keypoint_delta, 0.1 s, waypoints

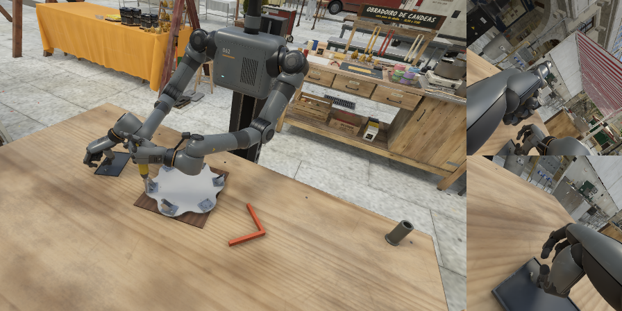R -472 662 677, -16 98 -10, -93 -19 -32, 2, tips 17 33 107, 25 60 109, 6 44 75, -13 40 66. L -294 460 614, -75 -10 65, 64 11 76, 0, tips 69 -94 79, 24 -35 66, 6 -33 64, -12 -31 61. Camera 690, 7 63 77, 99 -11 0

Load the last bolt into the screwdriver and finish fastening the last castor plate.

R505496506523500493511503507t500500500i500500500m500500499r500500500 L499507497502497501502497501t498499500i500498497m500496494r500496497
